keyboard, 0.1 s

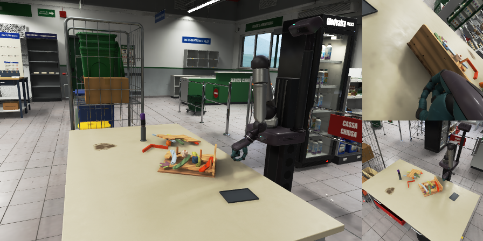R 342 534 1352, -1 100 6, -99 0 -17, 0, tips 18 41 105, 19 54 107, 6 45 63, -10 43 56, -22 41 51. Base. Camera 573, 1 22 98, 100 -3 0

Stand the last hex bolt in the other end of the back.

> a3 r7 w10 i1 e1 middle 0 -1 1
